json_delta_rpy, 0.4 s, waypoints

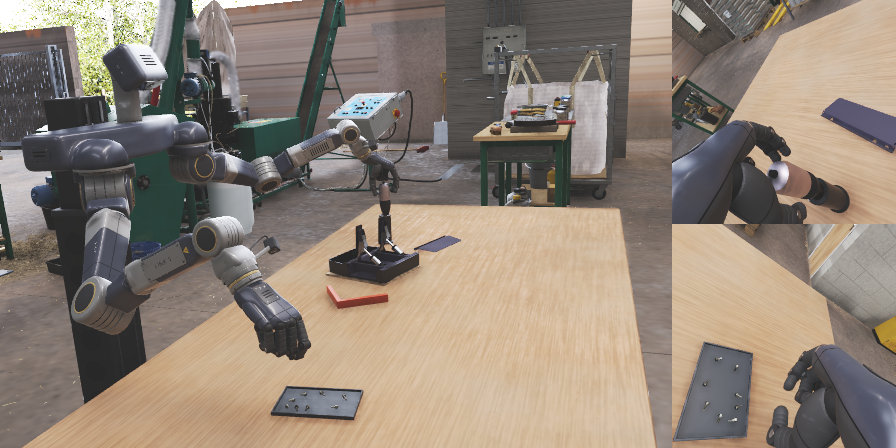R 562 -491 108, 0 0 -100, 92 -40 0, 10, tips 18 29 106, 18 65 108, 6 43 74, -10 40 66, -21 39 59. L 552 636 180, 1 2 -100, -74 -67 -2, 56, tips 15 -11 124, 24 -82 125, 6 -82 126, -10 -40 66, -21 -39 59. Base. Camera 914 -1442 580, -24 94 -23, 97 23 -6

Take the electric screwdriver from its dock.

{"right": {"position": {"x": 0.1, "y": 0.0, "z": -0.1}, "thumb": {"thumb_x": -0.4, "thumb_y": 0.2, "thumb_z": -0.7}, "index": {"index_x": -0.3, "index_y": -0.2, "index_z": -0.4}, "middle": {"middle_x": 0.0, "middle_y": 0.0, "middle_z": 0.1}, "ring": {"ring_x": 0.0, "ring_y": 0.1, "ring_z": -0.2}, "little": {"little_x": 0.2, "little_y": 0.1, "little_z": -0.3}}, "left": {"position": {"x": -0.4, "y": 0.9, "z": -42.9}, "rotation": {"roll": 0.5, "pitch": -0.5, "yaw": 0.0}, "grip": 0.56, "thumb": {"thumb_x": 0.0, "thumb_y": -3.0, "thumb_z": 0.0}, "index": {"index_x": 0.0, "index_y": 1.0, "index_z": 0.0}, "middle": {"middle_x": 0.0, "middle_y": 1.0, "middle_z": 0.0}, "ring": {"ring_x": 0.0, "ring_y": 0.0, "ring_z": 0.1}, "little": {"little_x": 0.1, "little_y": 0.0, "little_z": 0.1}}}
